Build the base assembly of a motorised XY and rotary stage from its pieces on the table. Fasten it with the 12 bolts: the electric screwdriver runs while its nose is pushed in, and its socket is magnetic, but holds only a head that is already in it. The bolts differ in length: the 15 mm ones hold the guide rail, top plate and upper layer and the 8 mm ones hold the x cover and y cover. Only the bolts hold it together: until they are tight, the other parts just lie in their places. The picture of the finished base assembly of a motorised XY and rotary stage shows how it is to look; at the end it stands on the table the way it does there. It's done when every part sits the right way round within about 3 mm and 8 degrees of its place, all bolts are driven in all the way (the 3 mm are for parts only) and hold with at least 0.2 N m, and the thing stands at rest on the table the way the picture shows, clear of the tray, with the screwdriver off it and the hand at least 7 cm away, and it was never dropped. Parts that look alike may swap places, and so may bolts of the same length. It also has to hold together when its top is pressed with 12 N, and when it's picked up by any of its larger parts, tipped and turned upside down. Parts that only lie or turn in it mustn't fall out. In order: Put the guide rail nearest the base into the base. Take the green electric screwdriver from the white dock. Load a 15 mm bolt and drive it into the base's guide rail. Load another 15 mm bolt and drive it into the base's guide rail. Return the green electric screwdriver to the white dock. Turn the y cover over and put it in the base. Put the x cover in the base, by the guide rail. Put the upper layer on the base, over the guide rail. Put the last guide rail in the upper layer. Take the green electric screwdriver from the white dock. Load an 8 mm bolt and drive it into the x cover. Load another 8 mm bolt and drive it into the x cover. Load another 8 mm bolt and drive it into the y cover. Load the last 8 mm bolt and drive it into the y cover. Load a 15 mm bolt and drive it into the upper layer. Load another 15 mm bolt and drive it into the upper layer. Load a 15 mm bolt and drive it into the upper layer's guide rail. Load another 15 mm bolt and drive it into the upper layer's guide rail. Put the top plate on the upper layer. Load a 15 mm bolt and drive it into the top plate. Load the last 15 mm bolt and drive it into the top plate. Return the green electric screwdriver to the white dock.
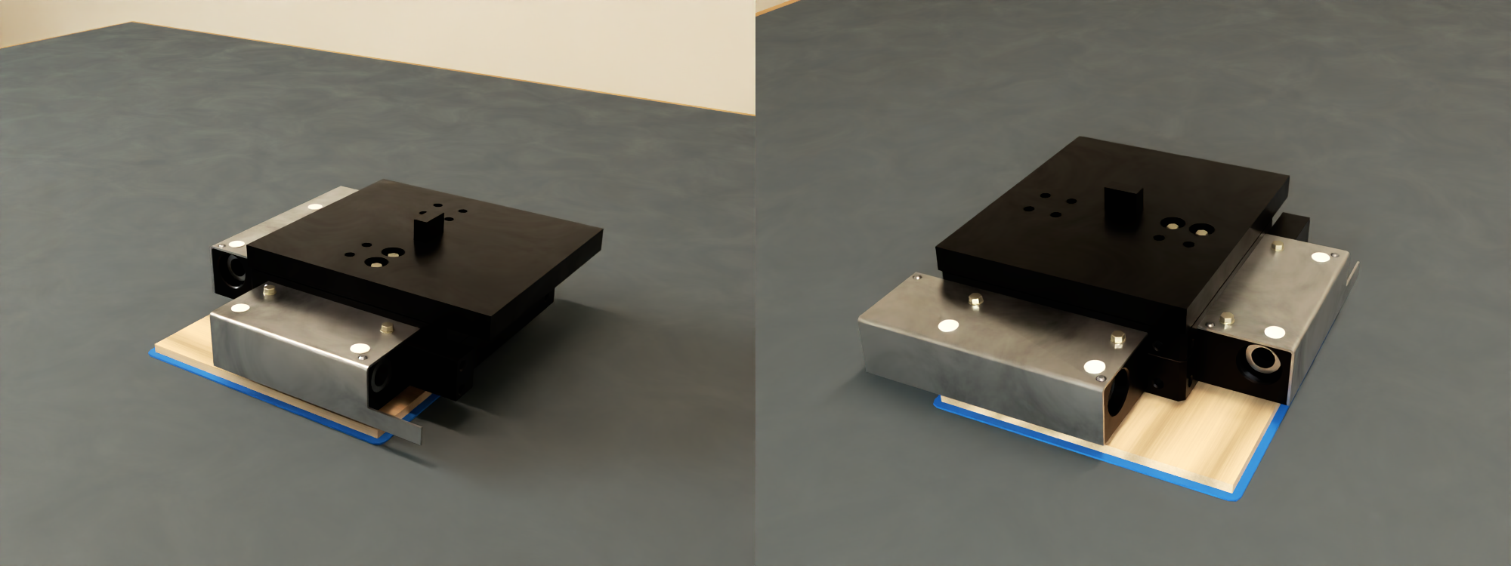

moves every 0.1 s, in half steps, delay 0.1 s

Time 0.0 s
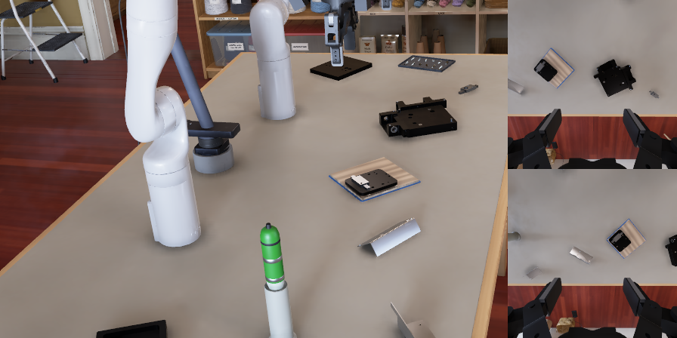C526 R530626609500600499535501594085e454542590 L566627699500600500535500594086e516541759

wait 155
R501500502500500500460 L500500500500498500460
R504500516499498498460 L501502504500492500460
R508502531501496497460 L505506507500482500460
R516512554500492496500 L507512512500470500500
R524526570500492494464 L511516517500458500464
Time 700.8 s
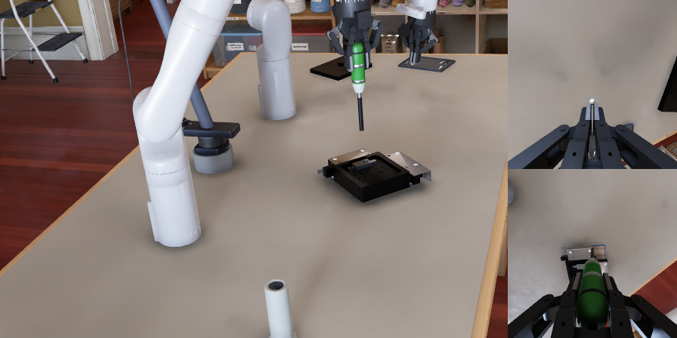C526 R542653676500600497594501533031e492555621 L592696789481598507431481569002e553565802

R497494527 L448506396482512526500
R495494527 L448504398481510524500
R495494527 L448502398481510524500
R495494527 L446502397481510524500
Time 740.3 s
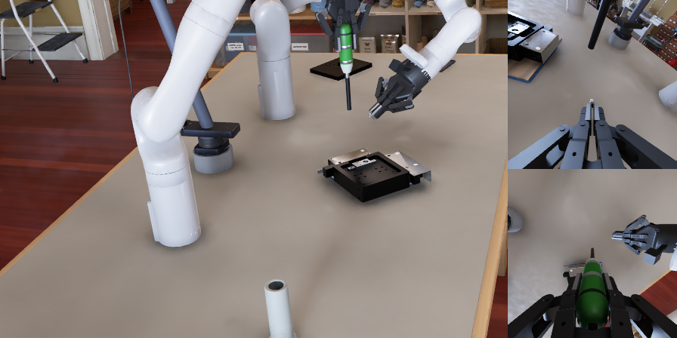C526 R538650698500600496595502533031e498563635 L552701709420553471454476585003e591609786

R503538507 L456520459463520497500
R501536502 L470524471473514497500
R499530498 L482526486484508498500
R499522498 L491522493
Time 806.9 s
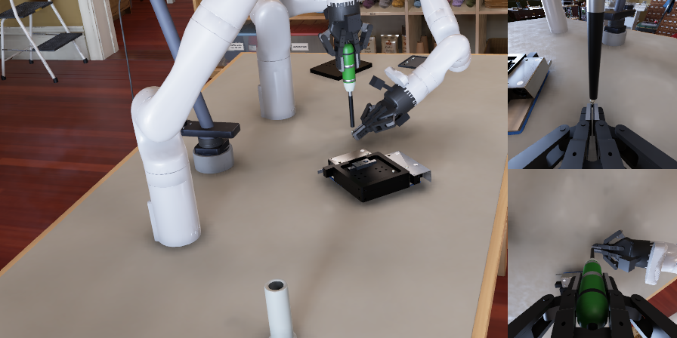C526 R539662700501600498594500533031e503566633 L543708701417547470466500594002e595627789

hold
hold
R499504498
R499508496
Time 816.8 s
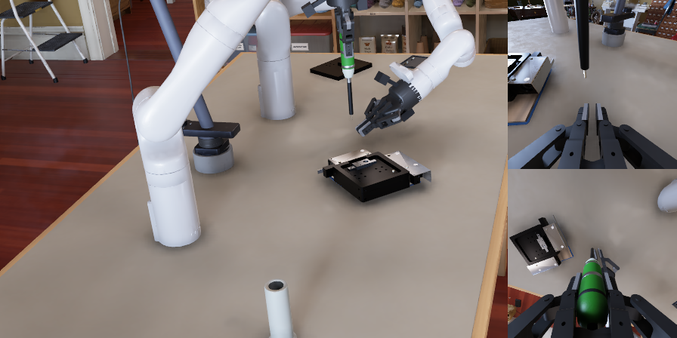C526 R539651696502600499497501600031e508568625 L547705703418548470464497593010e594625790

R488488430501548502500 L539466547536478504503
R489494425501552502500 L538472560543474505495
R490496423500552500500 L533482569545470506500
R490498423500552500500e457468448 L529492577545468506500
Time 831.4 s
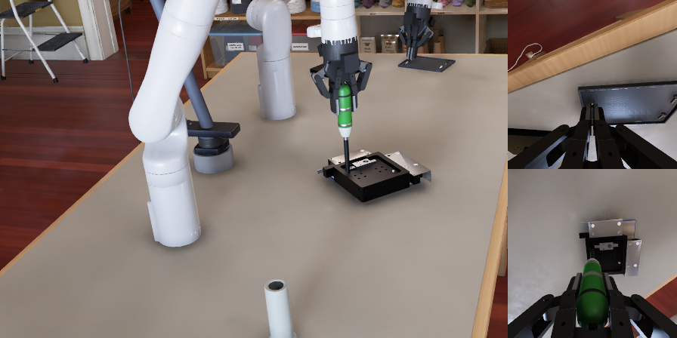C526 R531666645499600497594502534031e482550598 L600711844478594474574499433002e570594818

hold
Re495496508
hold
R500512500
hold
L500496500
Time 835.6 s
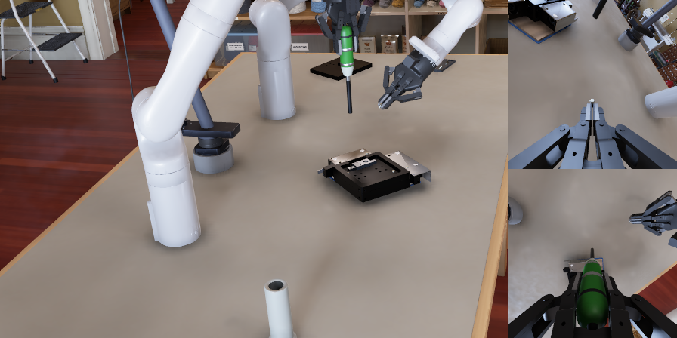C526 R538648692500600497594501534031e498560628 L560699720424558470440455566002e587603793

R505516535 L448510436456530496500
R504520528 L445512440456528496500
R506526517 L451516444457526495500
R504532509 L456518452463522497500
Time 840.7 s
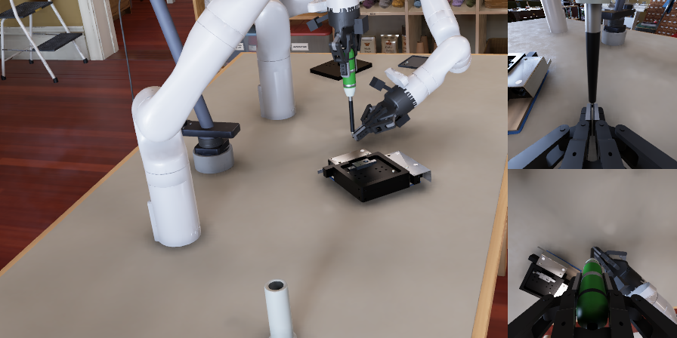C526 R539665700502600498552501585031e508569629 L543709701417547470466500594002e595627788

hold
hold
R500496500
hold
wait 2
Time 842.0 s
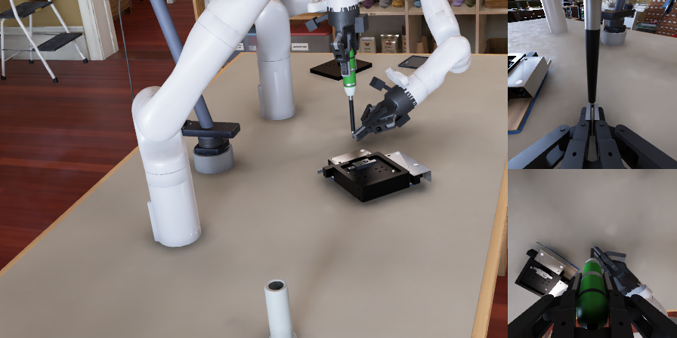C526 R539664700503600498536500593031e509570629 L543709701417547470466500594002e595627788

R500498500500446500500
R500498500500446500500
R500498500500446500500
R500500500498446501500
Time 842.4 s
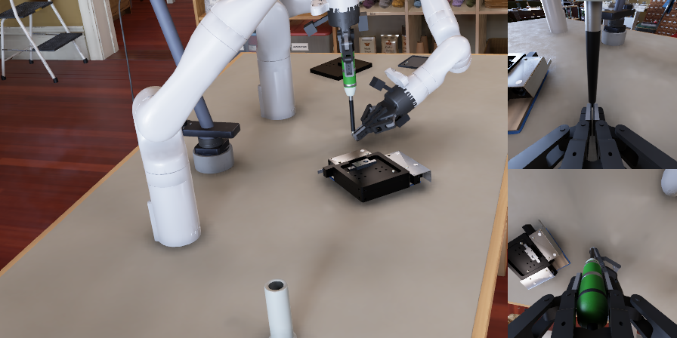C526 R539664700503600499498501600031e512572627 L543709701417547470466500594002e595627788

R500498500500470500500
R500498500500506500500
R499498498500518500500
R498498501500510500500
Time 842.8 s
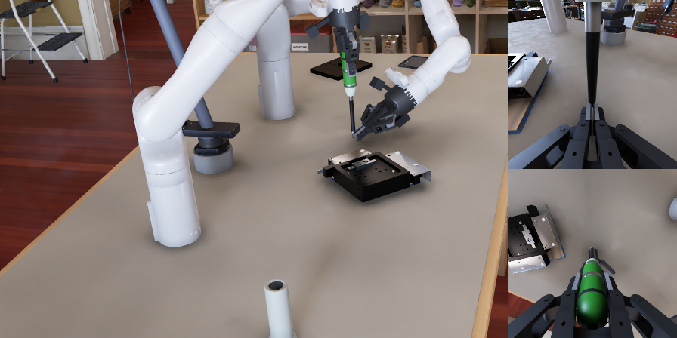C526 R539664700502600499485501599031e512573626 L543709701417547470466500594002e595627788

hold
hold
hold
hold
R502500499500514500500
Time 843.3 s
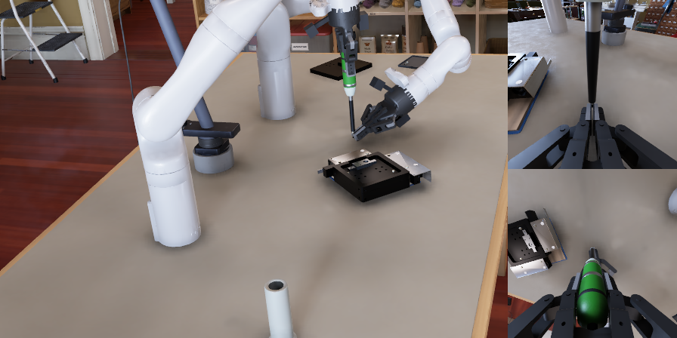C526 R539664700502600499487501599031e512573626 L543709701417547470466500594002e595627788

R502500499500536500500
R500500500500550500500 L500500500
R498500501500554500500
R498500501500554500500
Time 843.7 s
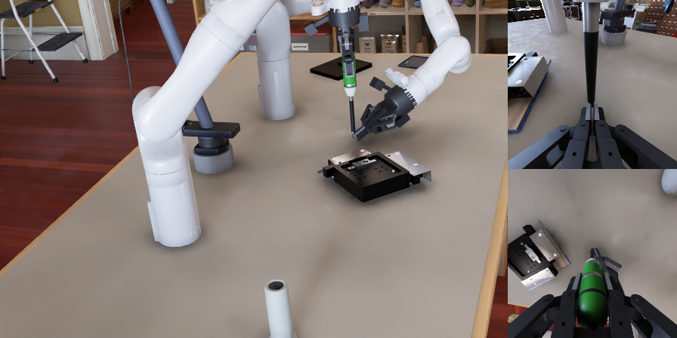C526 R539665700502600499518501598031e510571628 L543709701417547470466500594002e595627788

R500500500500554500500
R500500500500556500500
R500500500500556500500e492494507
hold
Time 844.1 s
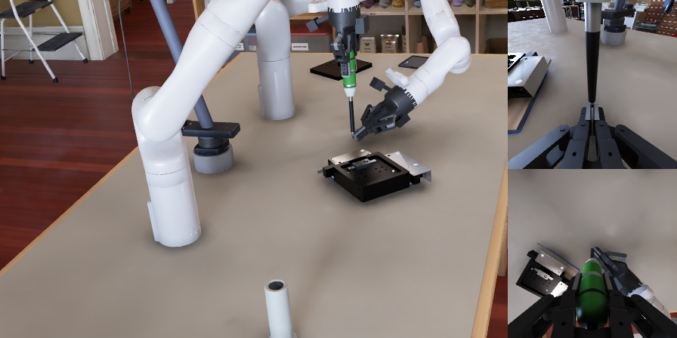C526 R539665700501600498551501586031e508569630 L543709701417547470466500594002e595627788

R502498499500498500500
R500498500500482500500
hold
hold
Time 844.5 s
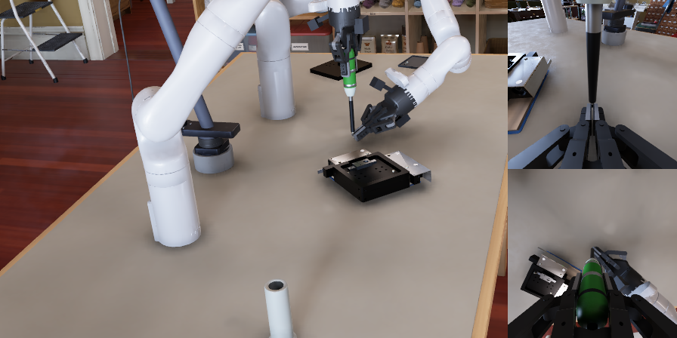C526 R539665700501600498553501585031e508569630 L543709701417547470466500594002e595627788

hold
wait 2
R500500500500510500500
R499500498499530498500
R499498498499548498500
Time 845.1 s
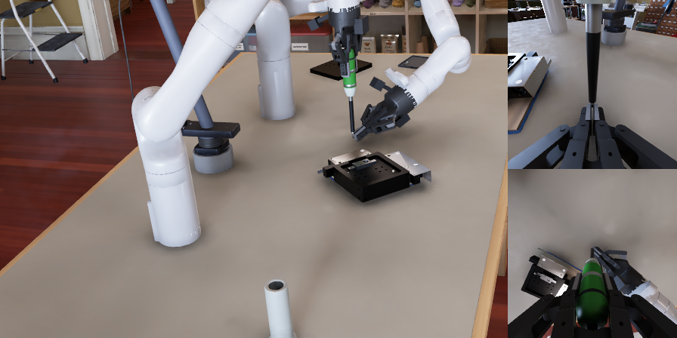C526 R539665700501600498560501580031e507569631 L543709701417547470466500594002e595627788

R500498500500554500500
R500498500500554500500
R498498501500554500500
R498498501499556498500
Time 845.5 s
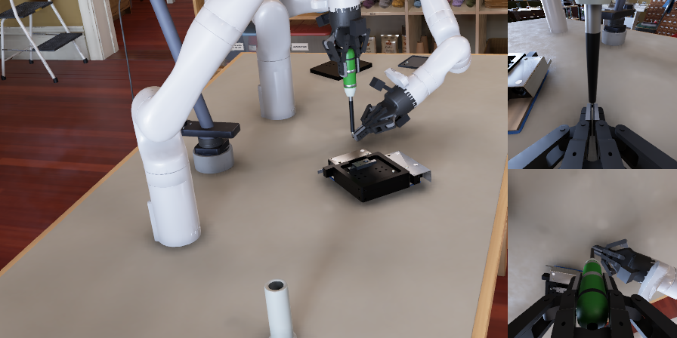C526 R539665700500600498586501550031e505567633 L543709701417546470466500594002e595627788

R499500498499556498500
R500498500500538500500
R502498499500504500500
R502498499500484500500
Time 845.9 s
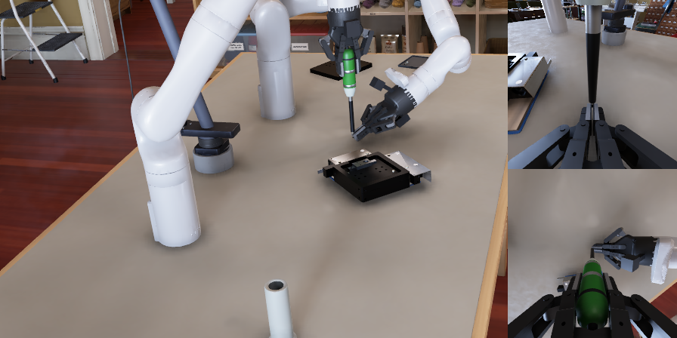C526 R539665700500600497596501528031e503566634 L543709701417546470466500594002e595627788

R500498500500486500500
hold
hold
hold
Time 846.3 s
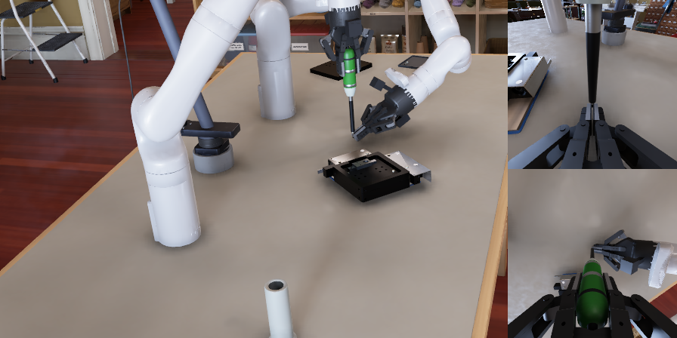C526 R539665700500600497594501533031e503566634 L543709701417547470466500594002e595627788

hold
R500498500500504500500
R500500500500522500500
R500500500500542500500
R498498501500552500500
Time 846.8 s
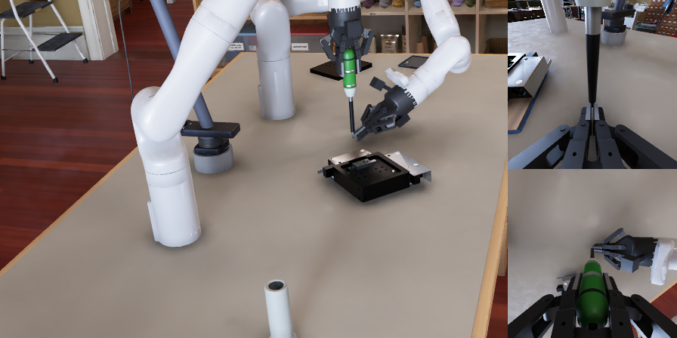C526 R539665700500600497598501519031e503566635 L543709701417547470466500594002e595627788

R498496501500554500500
R498498501500556500500
R500498500500556500500
R500498500500554500500
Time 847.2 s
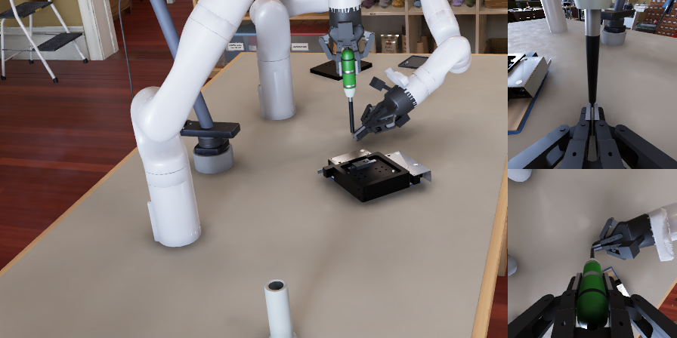C526 R539665700499600498598501478031e500565637 L543709701417546470466500594002e595627788

R498496501500548500500
R498496501500520500500
R498496501500488500500
R498498501500482500500
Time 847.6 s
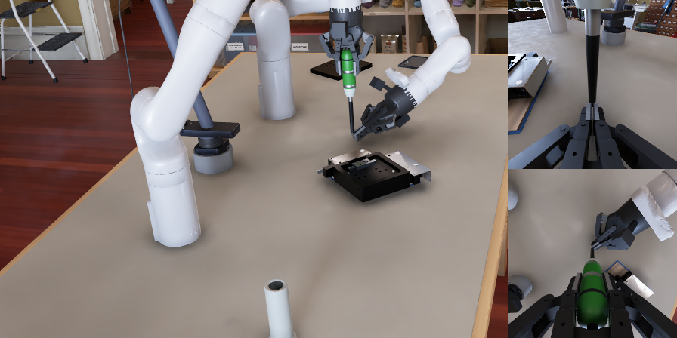C526 R539665700499600498592500461031e499564638 L543708701417546470466500594002e595627788

hold
hold
hold
hold
hold
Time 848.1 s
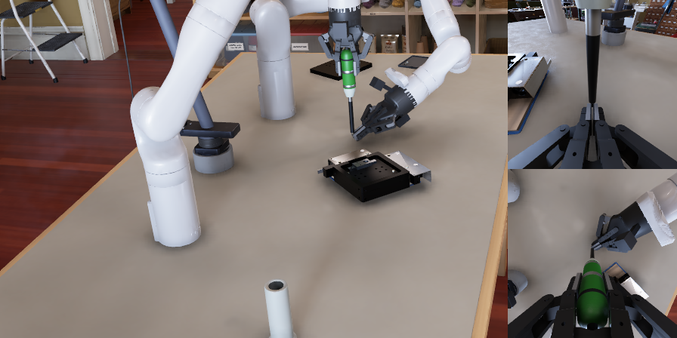C526 R539665700499600498594500467031e499564638 L543708701417546470466500594002e595627788

R500496500
hold
hold
R500496500
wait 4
L500502500500500500514
L500502500500500500504
hold
hold
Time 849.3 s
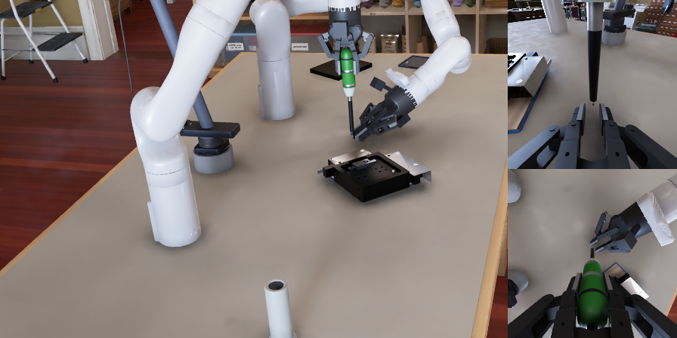C526 R539665700499600498594500467031e499564637 L543709701417546470466500594010e595627788

hold
hold
hold
hold
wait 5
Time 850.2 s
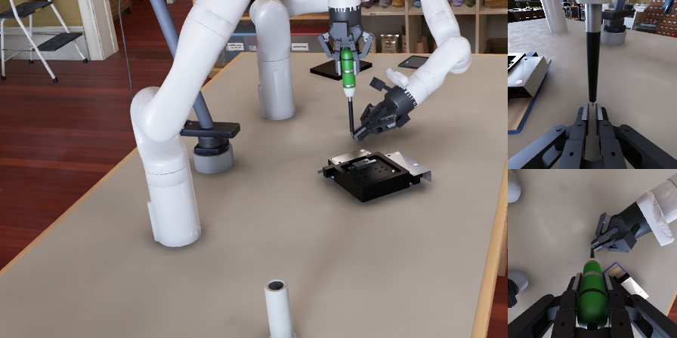C526 R539665700499600498594501467031e499564637 L543709701417546470466500594010e595627788

R500492500
R500486500
R500470500
R500458500
R499458503
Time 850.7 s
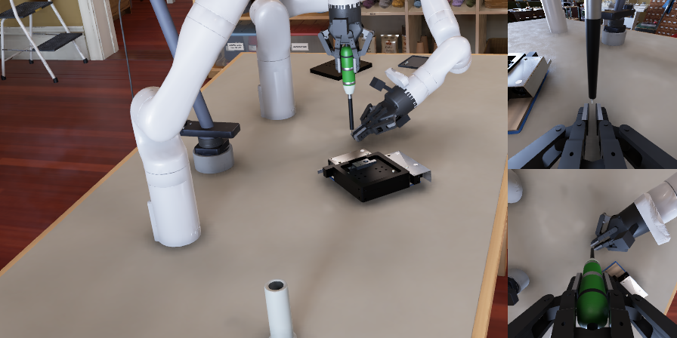C526 R539662700499600498594501467031e498563637 L543709701417546470466500594010e595627788

R499470503
R500486500
hold
R500498500
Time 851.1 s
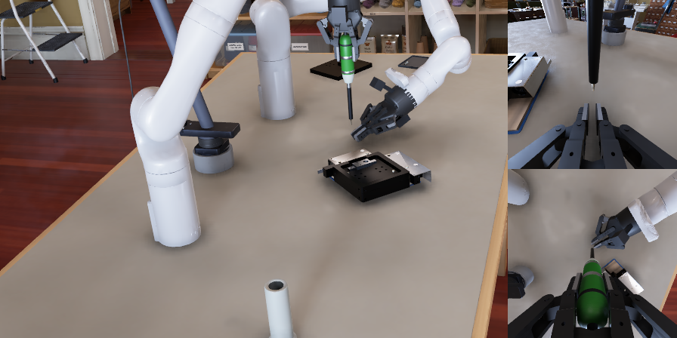C526 R539656700499600498594501467031e497562637 L543709701417546470466500594010e595627788

R500498500
hold
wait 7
R500496500 L502500499
R500490494500496500500 L507496502
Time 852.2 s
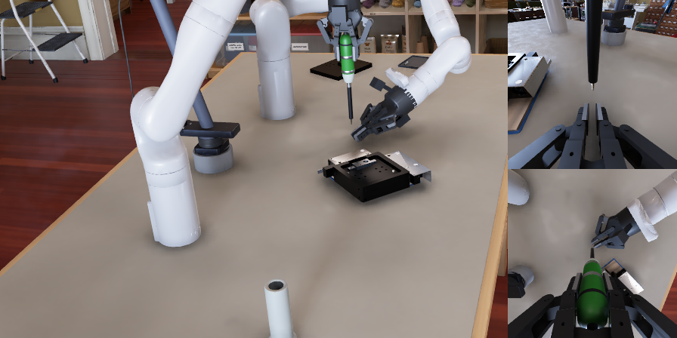C526 R539656700499600498594501467031e497562637 L543709701417546470466500594010e595627788

R497482482500492500500e498492479 L515490507
R498474460500484500500 L527482513504498500500
R494474434500476500500 L536472521513492501500
R491478409500468500500 L540468527522486502503
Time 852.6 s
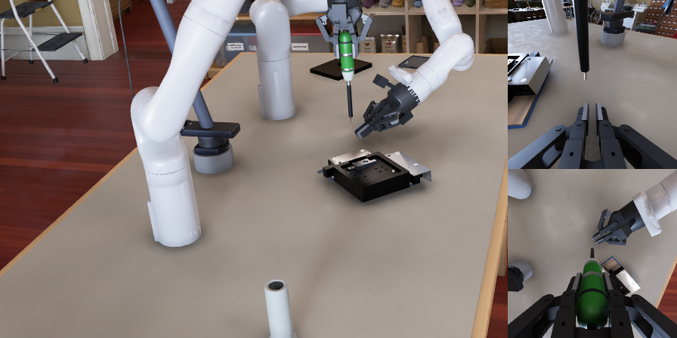C526 R538653696499600498596500473031e496560633 L546707702417547470466499594010e594625789

R488486395501462502500e469466413 L538468537533480502503
R485494392501460502500 L532474545538476505503
R486498396500462500500 L527482554540474504495
R488500400498464501500 L525490559540474504500
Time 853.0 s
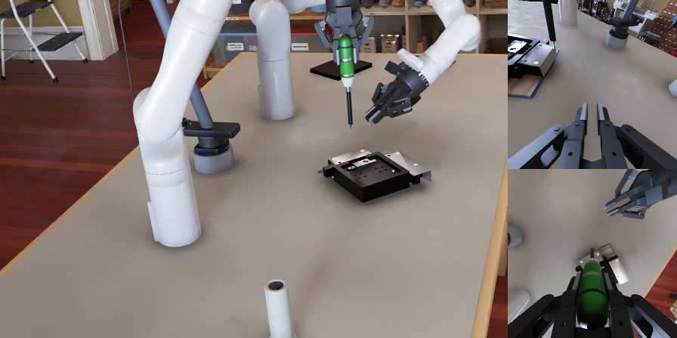C526 R536650675500600498600500498031e489553616 L553700709420552469454479586013e591613791

R488506400498464501500 L522494564540472504500
R489514404499466503500e466486440 L520498569543470505500
R490522423500472500500 L521498573543468505500
R495530446498482501500 L524498574543466505500
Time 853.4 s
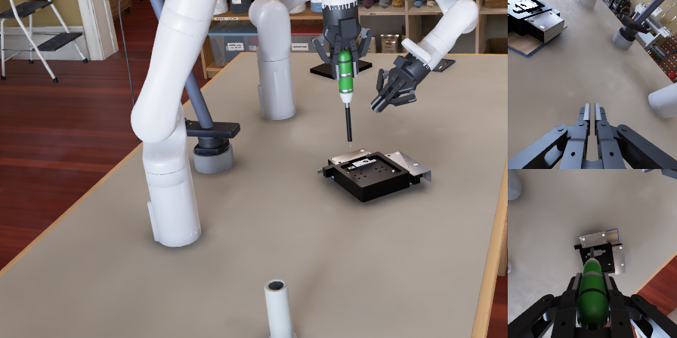C526 R533652655501600498597500524031e480548603 L558699723424558470439454565006e585601795

R498528473498490501500 L525496576543466505500
R500522489 L524494574543464505500
R501512497 L526494574540464504500
R500506500 L525498576540462504500
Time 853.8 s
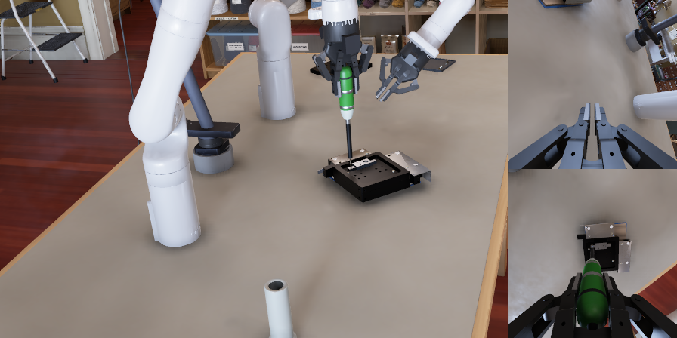C526 R533658647500600497594501533031e480548599 L563698738430565470429437531006e578590798

L524498574540462504500
L524496574540462504500
L522496575538460505500
L522498575536458504500
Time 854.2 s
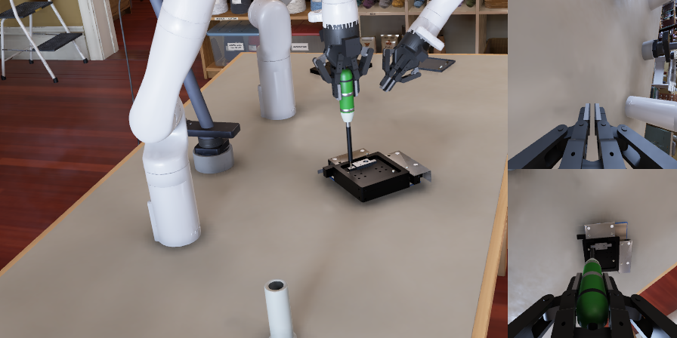C526 R533659647500600497594501533031e480549599 L568698754436571470428431491006e572582799

L522498575536458504500
L524496574536458504500
L522496575534458504500
L518496575534456504500
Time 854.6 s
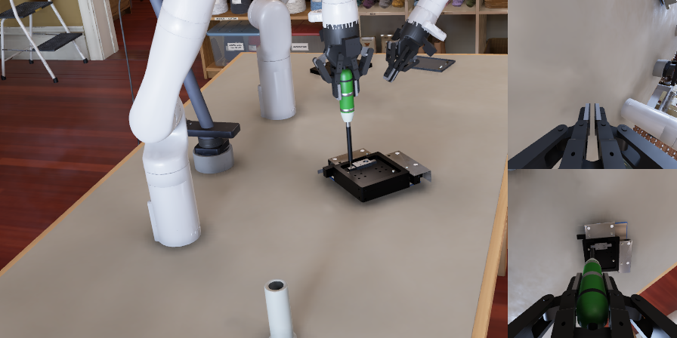C526 R533659647500600497594501533031e480549599 L573697769443577471439436453006e567577800

L520496576534456504500
L525498576531454503500
L527500575529454504500
L527500577529454504500
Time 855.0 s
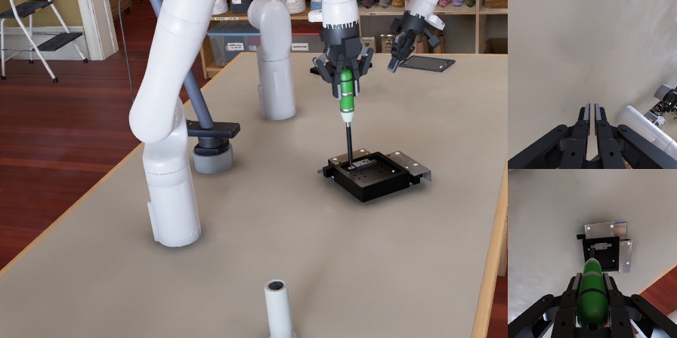C526 R533658647500600497594501533031e480549599 L578697787451582471465451420006e563574801

L525498576529454504500
L523498577527452503500
L526498574526450501500
L526498574525450503500
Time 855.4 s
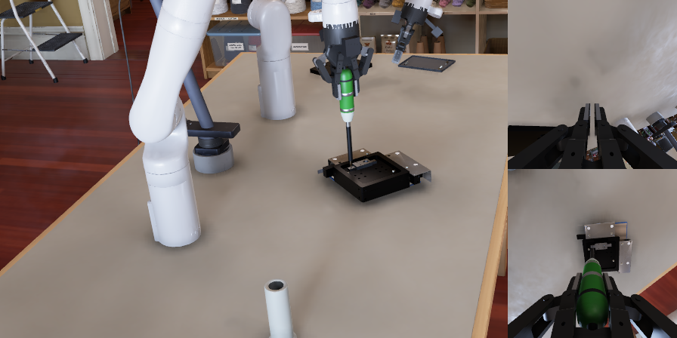C526 R533658647500600497594501533031e480549599 L584696803458587472497468405006e563574802

L524498574525450503500
L520498576522450502500
L521498573522450500500
L523502572520450503500
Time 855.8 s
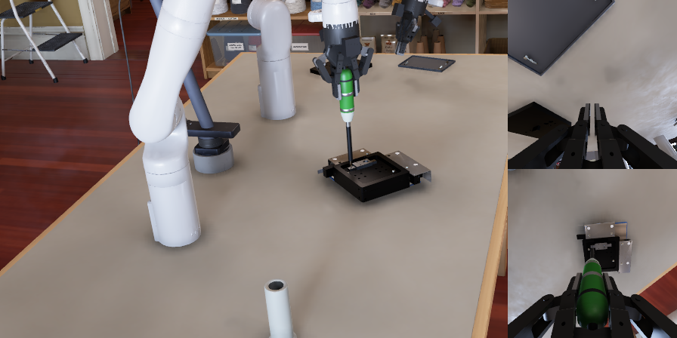C526 R533658647500600497594501533031e480549599 L588695819467590473533485407006e563576805

L526512567518450502500
L520524563516452502500
L514532548513460501500
L512536532511470500500
